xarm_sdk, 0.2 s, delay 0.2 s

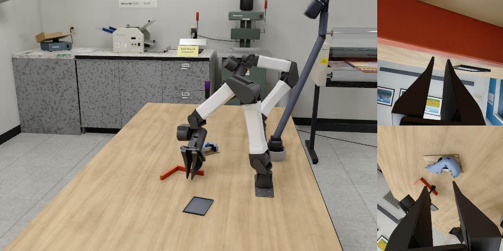R 265 -212 211, 40 47 -79, -71 -38 -59, 33. L 352 302 22, 19 74 -64, -97 25 0, 17. Camera 153 1757 693, 13 -95 -30, -99 -14 0
right.set_servo_cartesian([265.0, -212.1, 210.8, -143.2, 10.8, -54.1])
right.set_gripper_position(377)
left.set_servo_cartesian([351.9, 302.2, 21.5, 179.8, 50.1, -104.3])
left.set_gripper_position(191)

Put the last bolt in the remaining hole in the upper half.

right.set_servo_cartesian([265.2, -212.0, 210.9, -143.1, 10.8, -54.1])
right.set_gripper_position(379)
left.set_servo_cartesian([351.7, 302.2, 13.8, 180.8, 50.1, -103.2])
left.set_gripper_position(185)
